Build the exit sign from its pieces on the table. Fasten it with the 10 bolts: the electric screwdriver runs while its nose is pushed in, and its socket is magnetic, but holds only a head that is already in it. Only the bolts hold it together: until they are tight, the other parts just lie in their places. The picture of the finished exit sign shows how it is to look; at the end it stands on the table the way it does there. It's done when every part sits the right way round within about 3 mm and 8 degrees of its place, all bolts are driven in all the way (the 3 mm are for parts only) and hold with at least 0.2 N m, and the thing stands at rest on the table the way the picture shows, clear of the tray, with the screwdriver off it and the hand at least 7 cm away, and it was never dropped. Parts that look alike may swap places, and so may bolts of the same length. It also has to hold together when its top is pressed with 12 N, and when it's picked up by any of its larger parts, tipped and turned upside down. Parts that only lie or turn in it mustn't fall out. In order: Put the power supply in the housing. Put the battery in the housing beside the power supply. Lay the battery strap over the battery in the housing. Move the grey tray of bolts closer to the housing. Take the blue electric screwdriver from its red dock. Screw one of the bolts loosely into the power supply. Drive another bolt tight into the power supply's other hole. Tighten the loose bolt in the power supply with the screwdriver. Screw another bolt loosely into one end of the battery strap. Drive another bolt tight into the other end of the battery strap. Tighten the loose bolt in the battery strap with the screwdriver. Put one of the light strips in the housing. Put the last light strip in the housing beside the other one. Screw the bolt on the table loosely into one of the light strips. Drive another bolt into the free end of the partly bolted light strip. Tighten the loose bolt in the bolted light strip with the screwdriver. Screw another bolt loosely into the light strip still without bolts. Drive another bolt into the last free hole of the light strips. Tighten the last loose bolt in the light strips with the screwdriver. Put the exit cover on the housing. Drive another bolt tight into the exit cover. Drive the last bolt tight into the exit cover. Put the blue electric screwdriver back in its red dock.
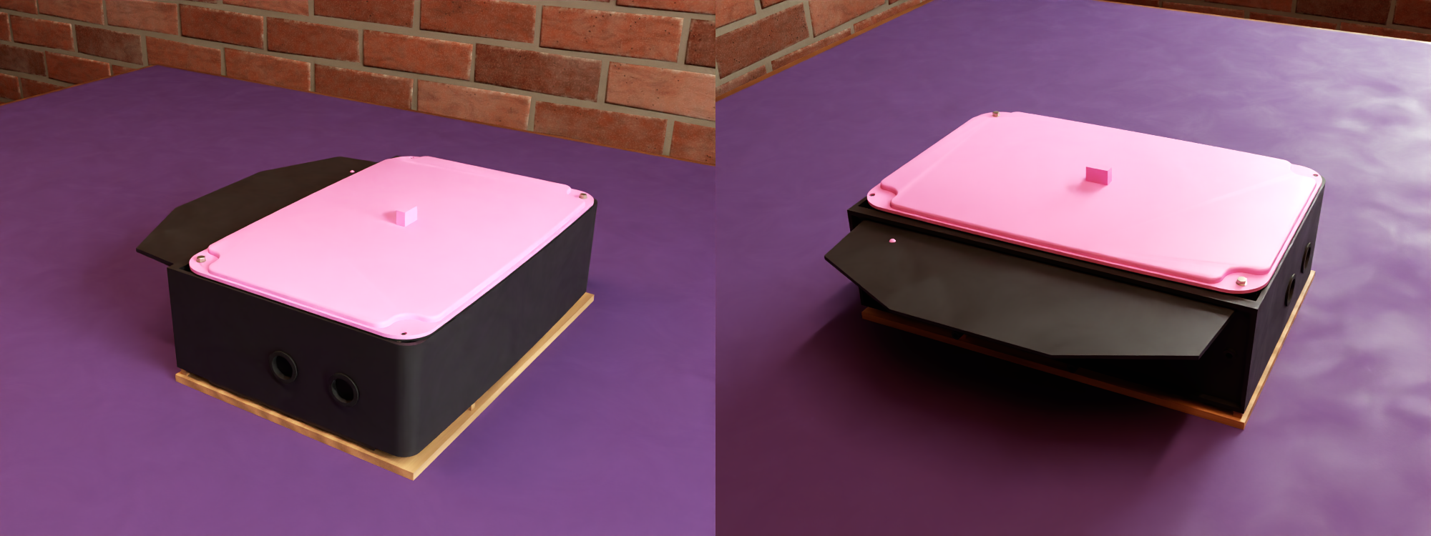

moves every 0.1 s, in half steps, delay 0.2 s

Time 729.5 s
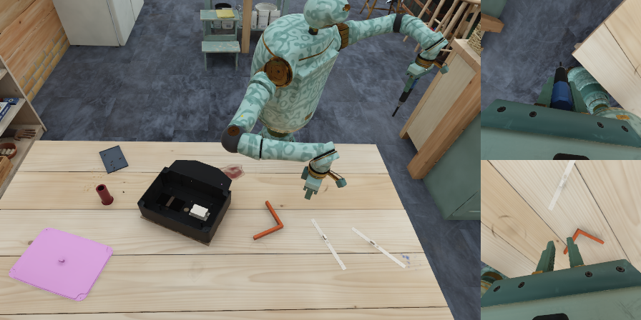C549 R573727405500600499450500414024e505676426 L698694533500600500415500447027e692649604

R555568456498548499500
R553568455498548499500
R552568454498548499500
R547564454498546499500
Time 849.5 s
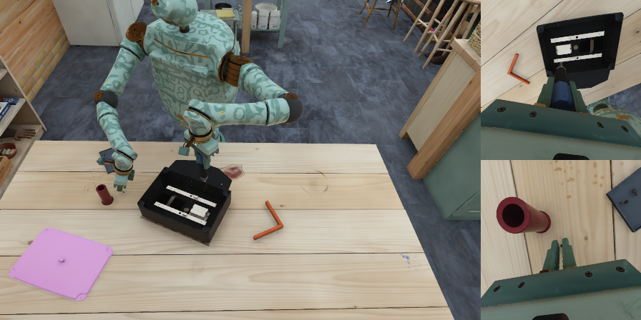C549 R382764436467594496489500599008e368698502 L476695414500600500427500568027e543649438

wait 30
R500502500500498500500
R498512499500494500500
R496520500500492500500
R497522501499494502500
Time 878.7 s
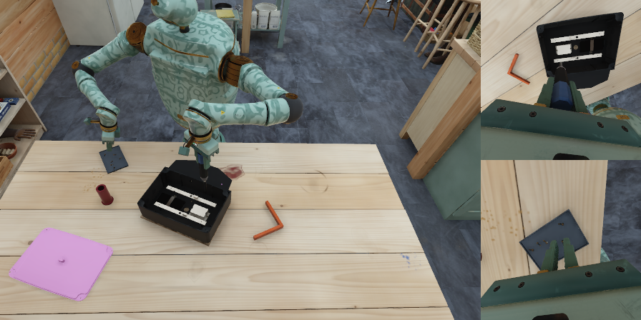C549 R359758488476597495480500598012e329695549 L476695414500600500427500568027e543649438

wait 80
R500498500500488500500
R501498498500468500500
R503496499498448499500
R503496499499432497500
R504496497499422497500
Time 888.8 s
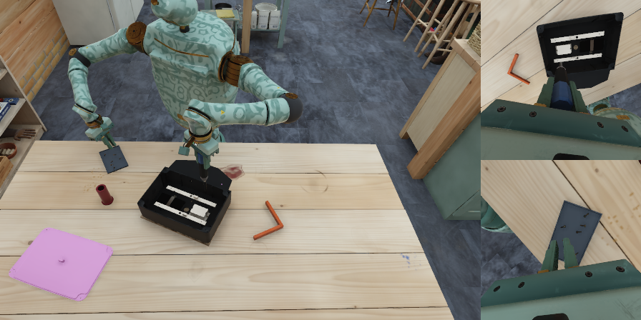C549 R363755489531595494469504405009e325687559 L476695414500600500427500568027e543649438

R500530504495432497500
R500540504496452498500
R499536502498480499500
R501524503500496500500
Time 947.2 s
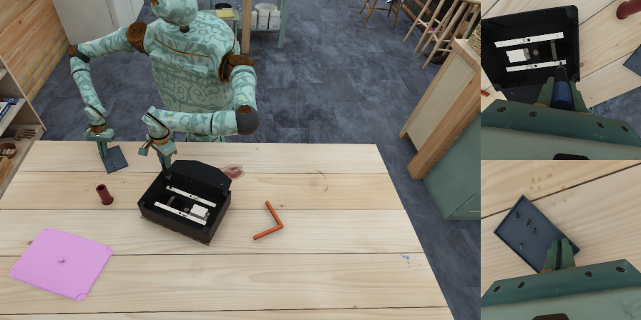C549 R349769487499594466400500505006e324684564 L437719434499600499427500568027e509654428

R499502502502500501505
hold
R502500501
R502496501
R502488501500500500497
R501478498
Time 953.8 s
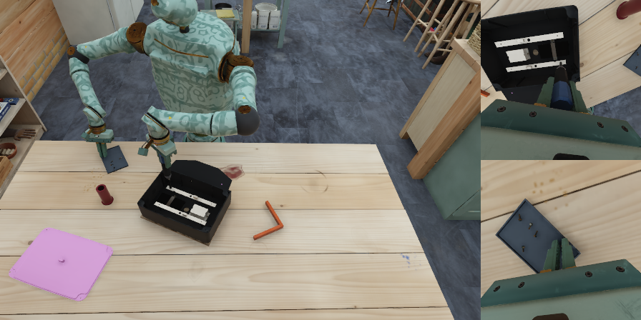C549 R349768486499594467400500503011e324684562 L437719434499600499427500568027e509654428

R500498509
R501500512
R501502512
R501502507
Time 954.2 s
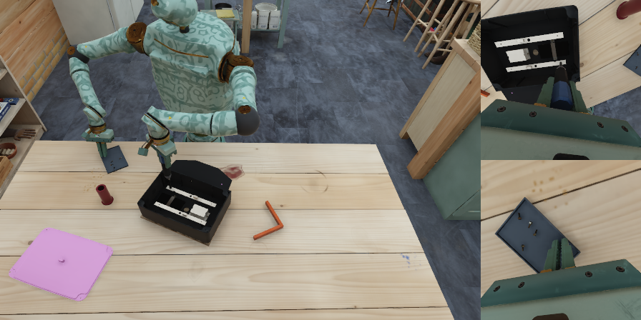C549 R349768487499594467400500503006e324683563 L437719434499600499427500568027e509654428

R501504503
R500504500
R500502500500500500497
hold
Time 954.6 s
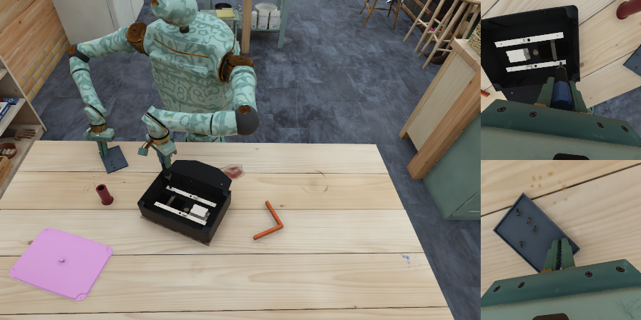C549 R349769488499594467400500503006e324684564 L437719434499600499427500568027e509654428

hold
hold
hold
R500502500500500500504
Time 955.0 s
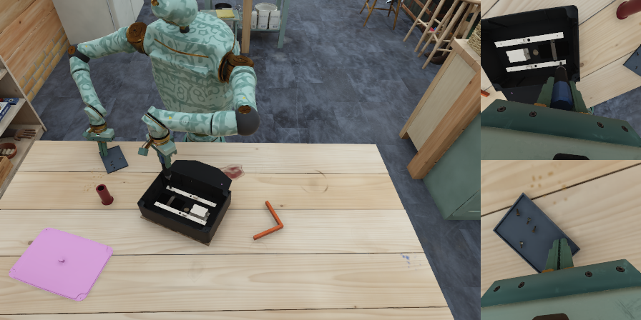C549 R349769488499594467400500503002e324684564 L437719434499600499427500568027e509654428

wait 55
R500498500 L502496501
R502486501 L499488502
R509472495498506495500 L499474502
R526464479495526478500 L501448503
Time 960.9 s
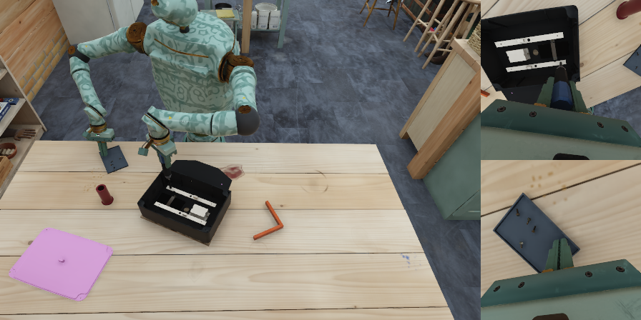C549 R350768488499594467400500503002e323683564 L437718434499600500427500568027e509654428

R543464463496546462500 L498430504500506500500
R553468455498554454500 L479432505501534498500
R558472455500554451500 L458444508501562498500
R560474456502554450500 L445458513500578500500
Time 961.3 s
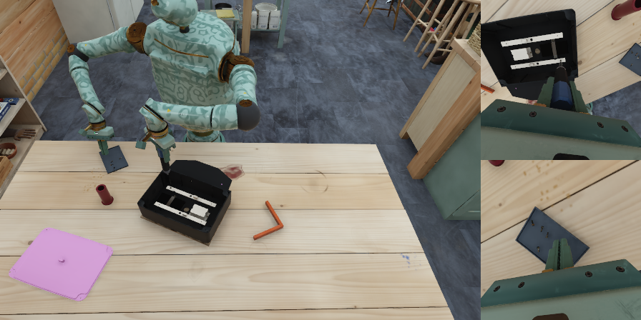C549 R356761482509593464406520527002e323683561 L437707434499600500431500572027e507646429

R561472454506554447500 L439466515500584500500
R560472456509554446500 L441470516500584500500
R557472457512552448500e508508470 L442470514502584501500
R559472458515548447500 L441470516501584503500
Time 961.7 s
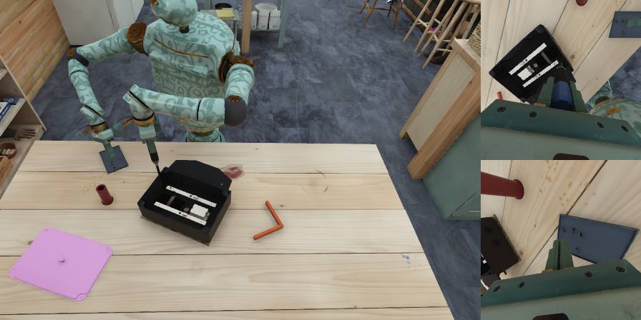C549 R369755472528587458439550562002e325686556 L424699437501600501483499599027e494646429

R560470456518548446500 L440470517501584503500e437520511
R559470458522546446500 L442470514502584501500
R559468458525544445500 L447472512502580501500
R557468457527542444500 L459478511499564502500
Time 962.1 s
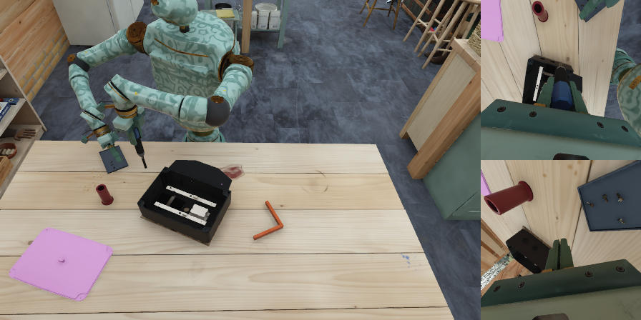C549 R384748460547576455496553585002e327689548 L409692441501600503553498585027e480650432

R560468456530540443500 L472484511499546502500
R559470458532536444500 L486490506500524500500
R554472462533532447500 L497496501500506500500
R542478469527526458500
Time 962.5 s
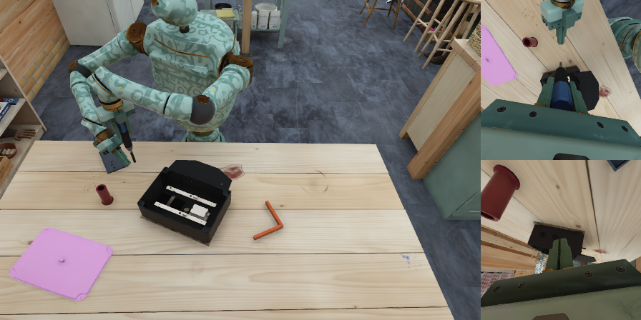C549 R396741450563562454540525588002e331693540 L402688443501600503580498560027e472650435

R528484478519518469500
R514492489510508485500
hold
hold
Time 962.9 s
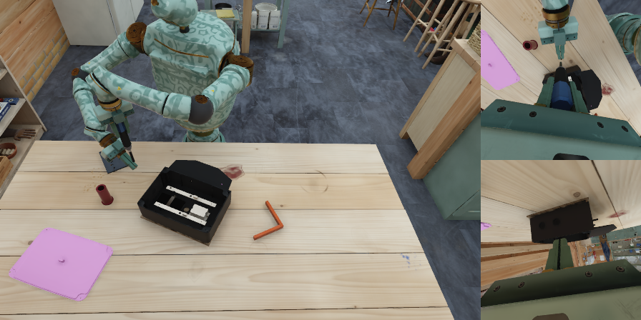C549 R403738445571553453555499583002e334696535 L402689443501600503580498560027e472651435

hold
hold
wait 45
L499500502
L501508503
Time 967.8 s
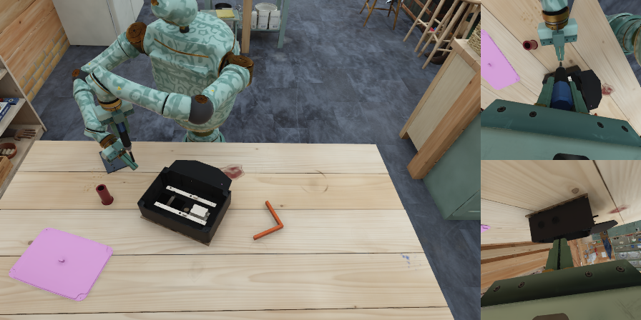C549 R403738445571553453555500583002e334696535 L402689443501600503580498560027e472651435

L503518504
L503526504
L501528503
L501520503
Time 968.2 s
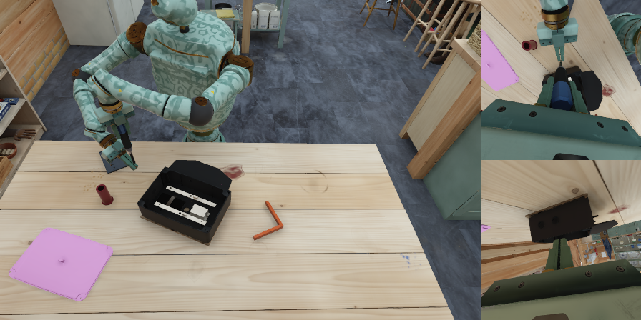C549 R403738445571553453555500583002e334696535 L402694443501600502580498560027e473654435

L501512503
R502496501 L502506501
L502504501500504500500
L501500503500518500500
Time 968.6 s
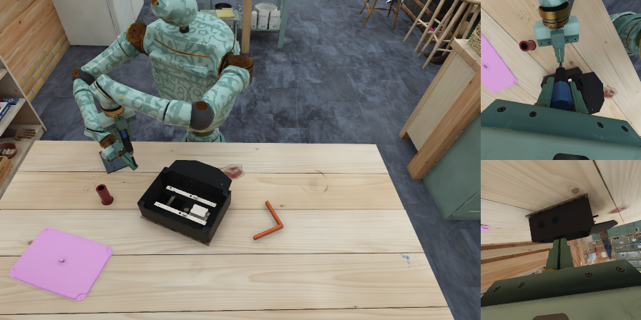C549 R403738445571553453555500583002e334696535 L402697443501600503580498560027e473656434

L501500503500530500500
R499498502 L499500502500536500500e495520502
L499500502500536500500
L499500502500536500500
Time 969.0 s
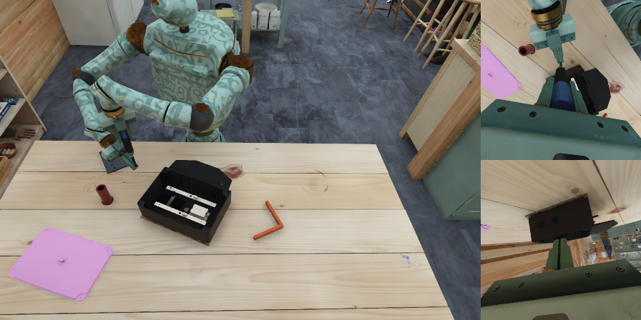C549 R403738445571553454555500583002e334696535 L402697444501600503590498544027e472659435

L501500503500536500500
L500500504500536500500
L500500504500530500500
L501502503500504500500
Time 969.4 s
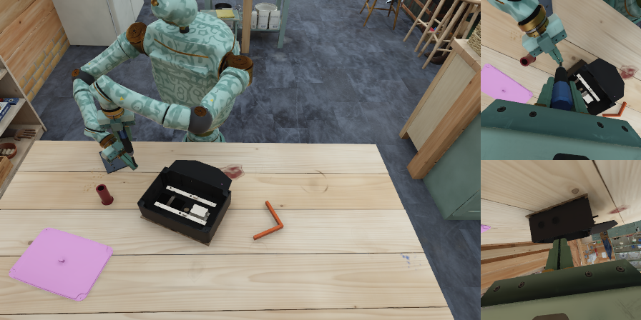C549 R403738445570554454555500583002e334696535 L402697444501600502598498517027e471662435

L502502501502482501500
L502500501502484501500
hold
hold
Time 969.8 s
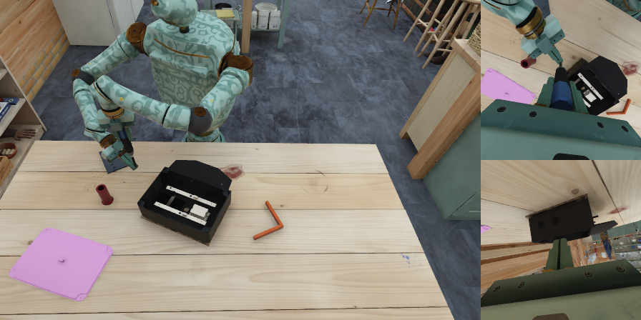C549 R403738445571554454555500583002e334696535 L402697444501600502598498521027e471661435

L501502503500500500500
hold
hold
hold
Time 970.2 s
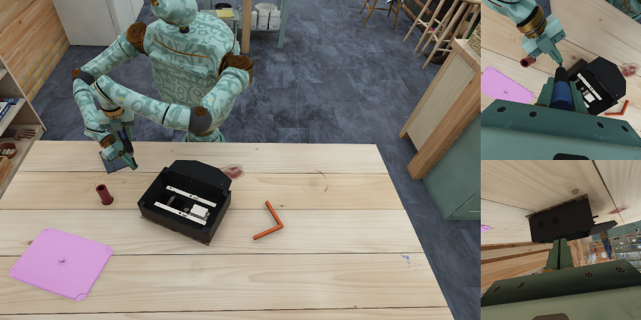C549 R403738445570554454555500583002e334696535 L402697444501600502598498521027e471661435

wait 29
L501500503502498501500
L501500503502486501500
L502500501500472500500
L502500501500464500500
R500498500498500499490 L500500500502462501500e505498498
R502498501 L500500500502464501500
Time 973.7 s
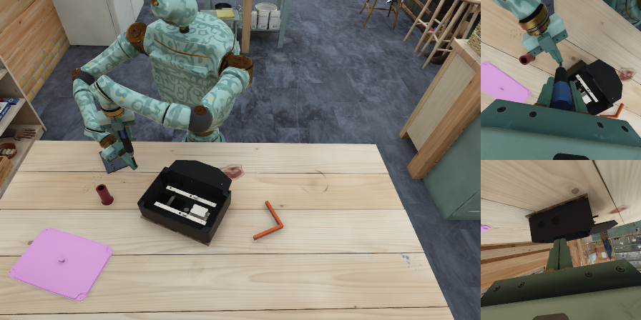C549 R403738445571553453555500583000e334696535 L402697444501600502594498534027e472659435

L501500503502464501500
L501498503501464503500
L502498501501464503500
R502496501501500498504 L502498501502464501500
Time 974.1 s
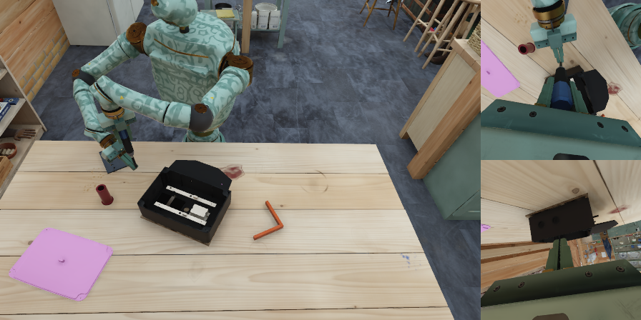C549 R403738445571553453555500583002e334696535 L402697443501600502578498562027e473657434

L502500501500464500500
L502500501500464500500
L502500501501464503500
L502500501501464503500
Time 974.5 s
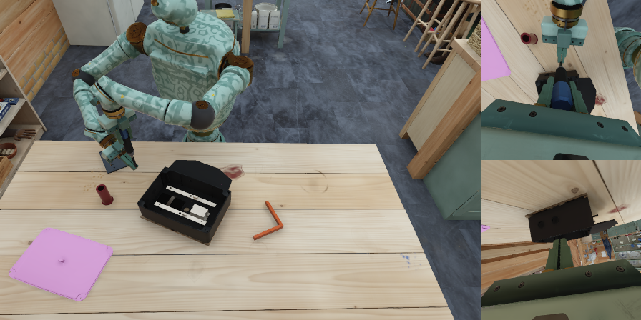C549 R403738445571553454555499583002e334696535 L402697443500600502561498579027e474654434

L501500503500468500500
L498500504500490500500
R499498502498500499490 L498498504501516503500
L499498502501518503500
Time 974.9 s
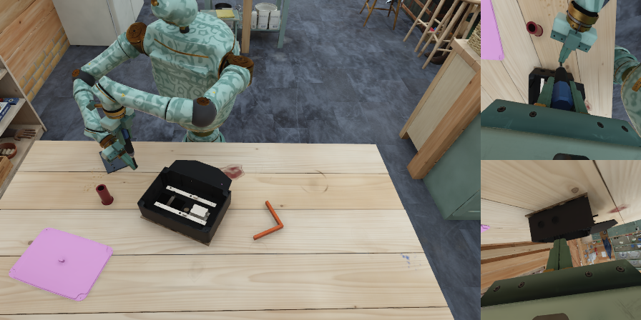C549 R403738445571553454555499583001e334696535 L403698443500600502541498591027e474652434

hold
R502498501500500500504
hold
hold
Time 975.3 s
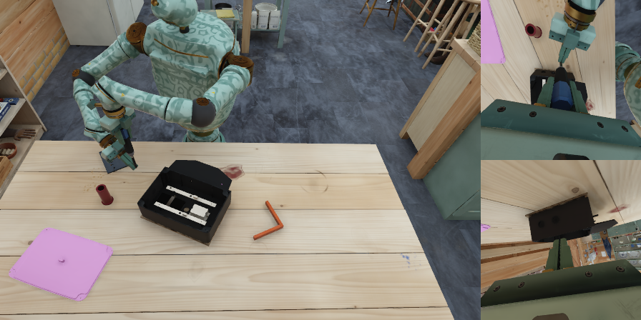C549 R403738445571553453555500583002e334696535 L402697443500600502548498588027e474652434

hold
R502498501
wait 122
L499494502
L500488500502504501500
L500472500502526501500e497502501
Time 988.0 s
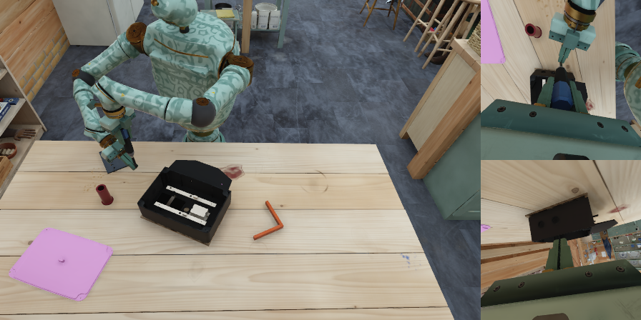C549 R403738445571553453555500583002e334696535 L402697443500600502548498588027e474652434

L500460500499550502500
L499462502500554500500
R502500501 L499470502500546500500
L499482502500528500500
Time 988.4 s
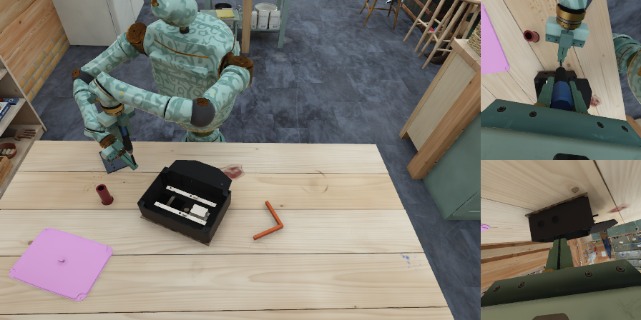C549 R403738445571553453555500583002e334696535 L402691443500600503572498569027e473652435

hold
hold
hold
hold
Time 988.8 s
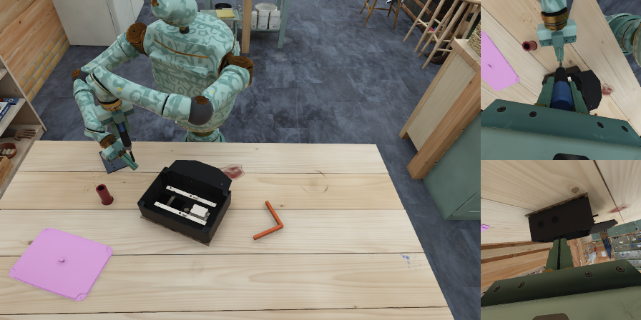C549 R403738445571553453555500583002e334696535 L402689443501600503580498560027e472651435

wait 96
R502498501497500496500
R502498501490500488500
R503500499484500479500
R504500497476502468500
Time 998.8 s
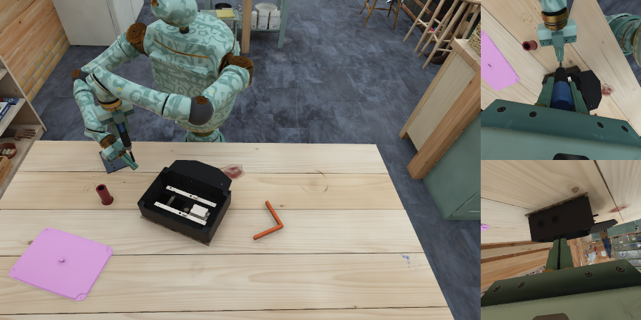C549 R403738445572550452555500584002e335699537 L402689443501600503580498560027e472651435

R503498499472502466500
R502498501478502472500
R501500498486502480500
hold
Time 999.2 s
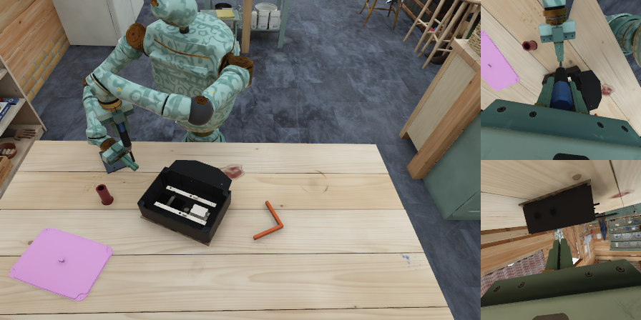C549 R403738444580525446556502583002e343713544 L402689443501600503580498560027e472651435

R502500501496500498500
hold
hold
hold
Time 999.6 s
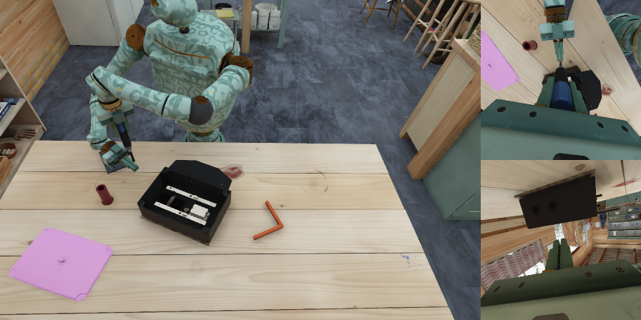C549 R403738444581517444556503583002e346716545 L402689443501600503580498560027e472651435

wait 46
L502506501
L502514501
L502524501
L502530501
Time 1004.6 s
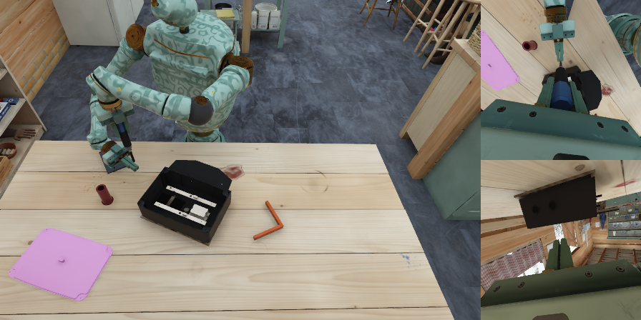C549 R403738444581517444556503583002e345716544 L402690443501600503580498560027e472653435

L502524501
L502514501
L502506501
L501502503500502500500
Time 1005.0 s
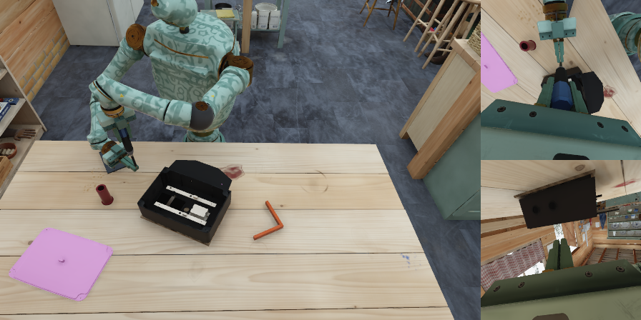C549 R403738444581517444556503583002e345716544 L402696443501600503580498560027e473657434

L501500503500514500500
L501500503500528500500
R502498501 L499498502499534502500
L499498502499536502500
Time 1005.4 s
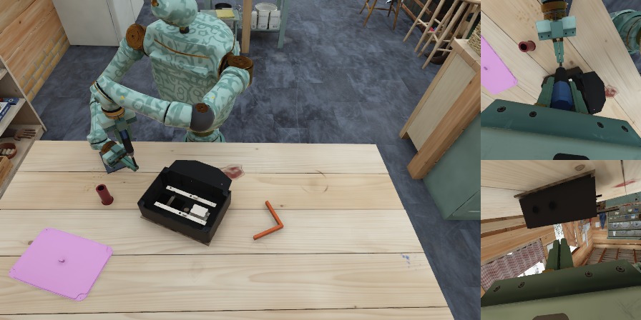C549 R403738444581517444556503583002e345716544 L402697443501600503584498554027e473658434

L501498503500536500500
L501500503500536500500e493518505
L499500502500536500500
L501498503500534500500
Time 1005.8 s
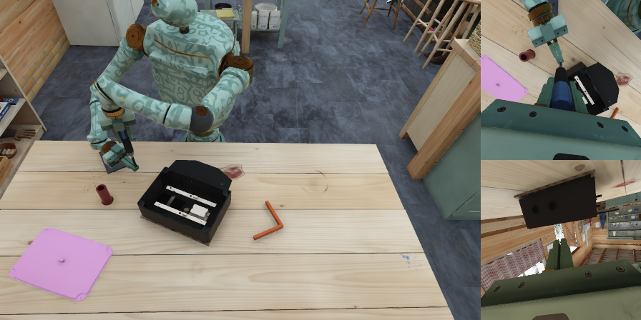C549 R403738444581517444556503583002e346715544 L402697444501600502597499526027e472662435

L502500501500510500500
L500500500500484500500
L500500500500482500500
hold
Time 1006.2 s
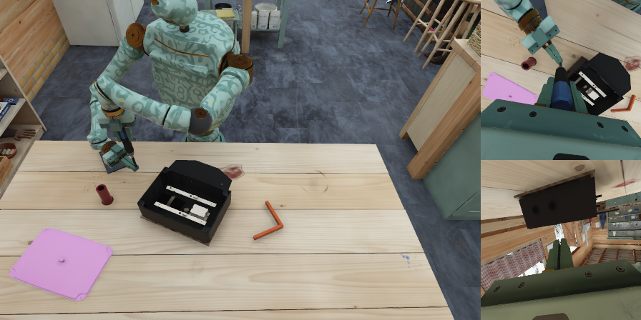C549 R403738444581517444556503583002e346715544 L402697444501600502598498518027e471662435

hold
hold
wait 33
L502498501500488500500
L502498501500474500500
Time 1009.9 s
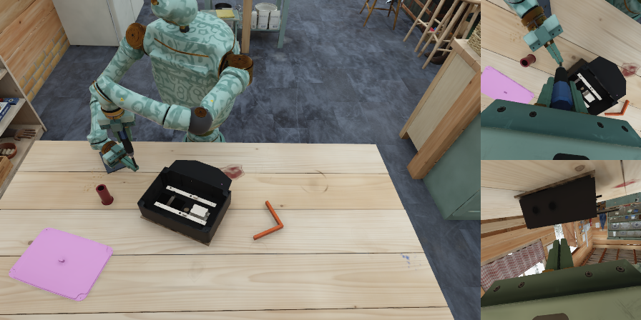C549 R404738444581518444556503583002e346715544 L402697444501600502598498521027e471662435

L502500501500466500500
L502500501500464500500
L502500501500464500500
L502498501500464500500
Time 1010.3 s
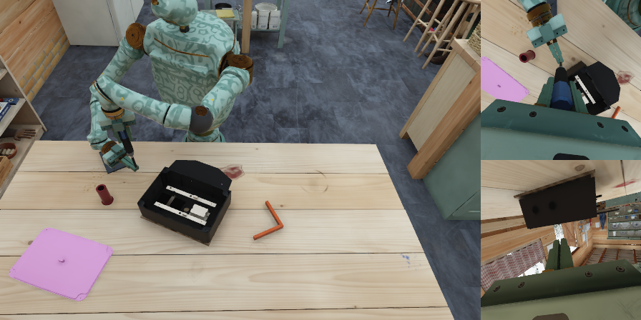C549 R404738444581517444556503583002e346715544 L402697443501600502592498540027e472659435

L502498501500464500500e504494497
L504500502500464500500
L502500501500464500500
L502498501500464500500
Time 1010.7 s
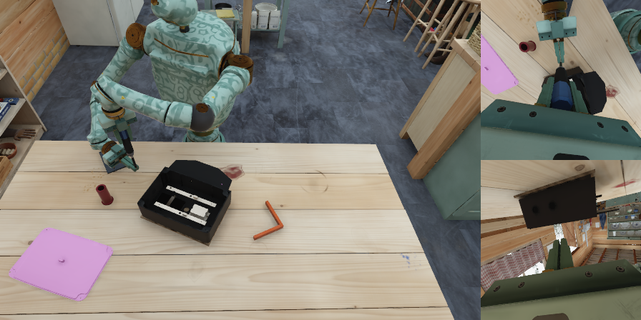C549 R404738444581518444556503583002e346716544 L402697443500600502575498566027e474658434

L504500502500464500500
L502500501501464498500
L503500499501464498500
L504498502500464500500
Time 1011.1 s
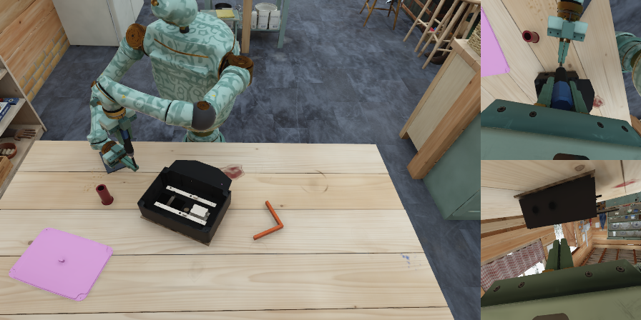C549 R404738444581517444556503583002e346716544 L403697442499600503554498584027e475654434

L504498502500484500500
L501500503500514500500
R499498502 L499500502500520500500
hold
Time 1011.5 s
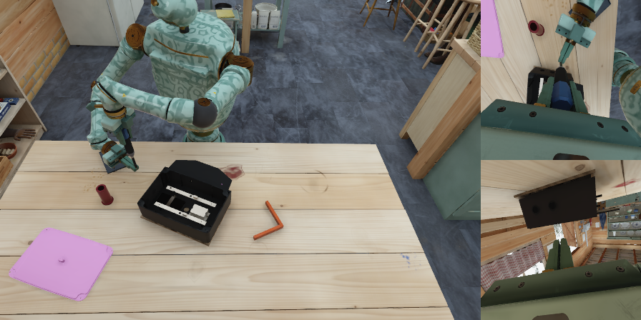C549 R404738444581517444556503583002e346716544 L403697442499600503545498589027e475653434

hold
hold
hold
hold
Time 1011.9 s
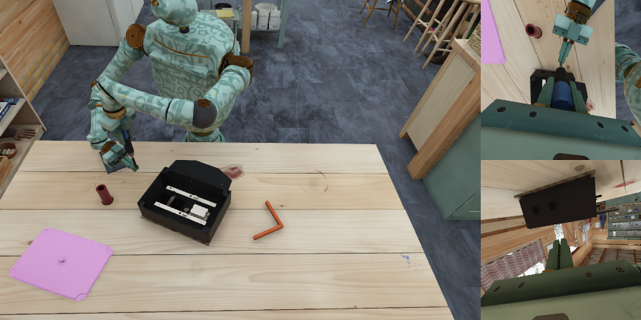C549 R403738444581517444556503583002e346715544 L403697442499600503548498588027e475653434

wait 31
L502496501
L502490501
L501478503500514500500
L498462504500534500500
L496460505500540500500
L496466503500534500500
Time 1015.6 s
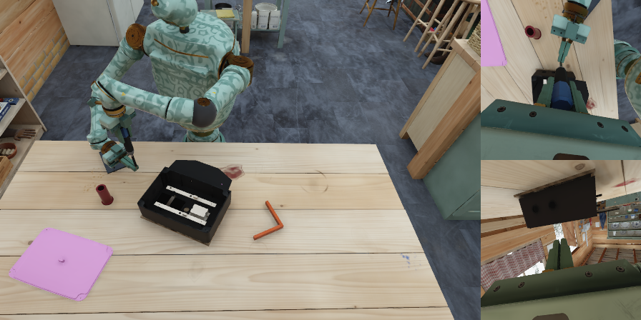C549 R403738444581517444556503583002e346716545 L402692443500600503562498579027e474651434

L499478502500522500500
R502500501 Le497506501
hold
hold
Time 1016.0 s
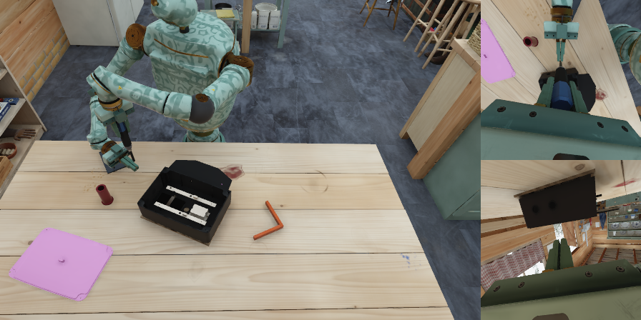C549 R403738444581517444556503583002e346716545 L402688443500600503572498569027e473650435

hold
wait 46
L502500501
L502508501
L502518501
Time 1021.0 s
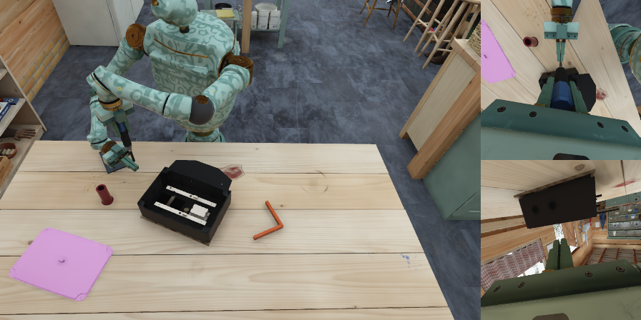C549 R403738444581517444556503583002e346716545 L402689443500600503572498570027e473651435

L504526500
L504528500
L504522500
L502514501
